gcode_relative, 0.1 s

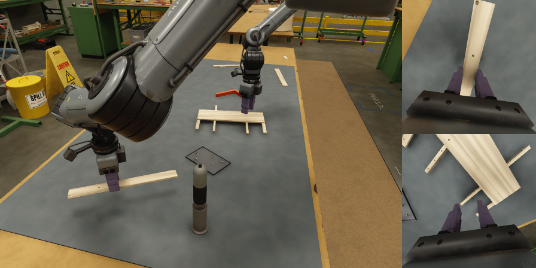R 302 -290 108, 0 0 -100, -6 -100 0, 38. L 439 322 88, 0 0 -100, 77 -64 0, 30. Base. Camera -86 663 626, 46 -70 -54, -83 -55 1

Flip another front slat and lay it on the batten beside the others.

T1 G91 G1 X0.1 Y0.6 Z0.0 A0.4 B-0.1 C0.0 S38.5
T2 G91 G1 X-0.4 Y-0.3 Z0.9 A0.0 B0.0 C0.0 S27.5
